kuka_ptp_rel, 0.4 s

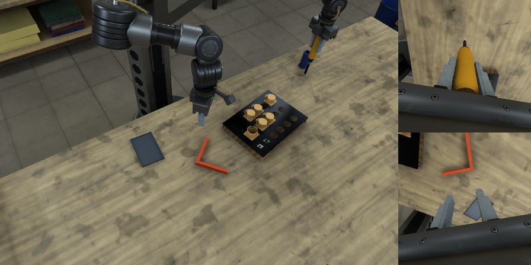R joints 119 46 -126 104 -72 16 -56, 511 -380 267, 0 0 -100, 34 -94 0, 40. L joints 106 17 -124 64 -70 27 22, 650 251 242, 0 0 -100, 91 -42 0, 30. Torso joints 765. Base. Camera 868 -924 1047, -34 49 -80, 80 59 3

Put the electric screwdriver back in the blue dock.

R: PTP_REL {A1 0.02, A2 0.04, A3 0.00, A4 0.05, A5 0.00, A6 -0.01, A7 0.00}
L: PTP_REL {A1 2.39, A2 7.44, A3 0.02, A4 6.28, A5 -0.85, A6 -1.94, A7 -2.09}
L: GRIP(0.0)
